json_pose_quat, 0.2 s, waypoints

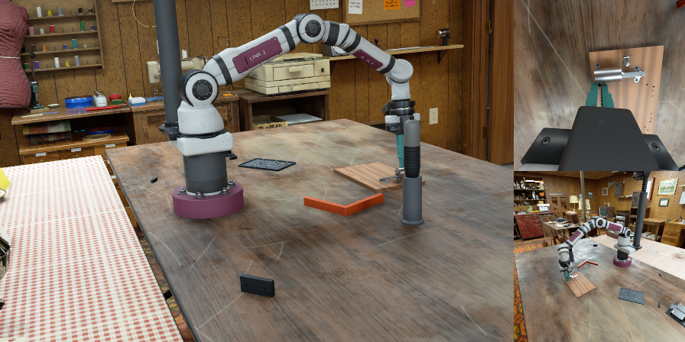R 523 -34 33, -2 -15 -99, -99 17 0, 6. Camera -315 -1402 450, 29 92 -25, 95 -32 -7
{"arm": {"position": [0.523, -0.034, 0.033], "rotation": [0.058, 0.644, -0.762, 0.050], "gripper": 0.006}}

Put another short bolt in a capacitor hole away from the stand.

{"arm": {"position": [0.523, -0.034, 0.031], "gripper": 0.004}}
